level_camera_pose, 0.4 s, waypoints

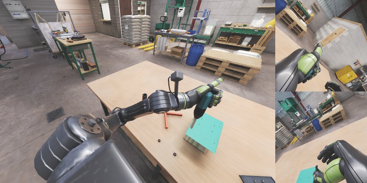R 529 334 109, -52 34 78, 83 0 55, 30, tips 15 25 124, 22 70 126, 4 70 125, -12 70 122, -27 71 109. L 297 223 216, 86 -1 -51, -51 -1 -86, 0, tips 54 -100 78, 22 -39 72, 5 -38 75, -11 -38 76, -29 -47 80. Base. Head 47 40. Camera 1377, 0 64 77, 100 0 0
R632583277448534578583500555030t500500500i500500500m500500500r500500500l500500500 L574556304586499449449499414000t500500500i500500500m500500500r500500500l500500500 B500500500 E500500

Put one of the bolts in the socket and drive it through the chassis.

R633584277448534578583500555030 L575556304586500449449499414000t501500500i500499494m500499494r500500495l500501498 B501437505
